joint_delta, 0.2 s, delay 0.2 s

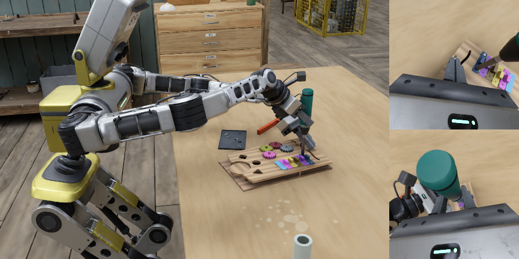R joints 104 7 -100 59 -102 53 -140, 674 25 161, 67 25 -70, 34 -94 0, 33. L joints 75 20 -69 53 -100 45 -13, 709 73 46, 59 -49 -64, -64 -77 0, 2. Torso joints 239. Base. Camera 447 -1137 691, -9 90 -43, 100 8 -4

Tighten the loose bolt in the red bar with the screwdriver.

R499498501496504503496468 L500500500499500500500499 B500500500
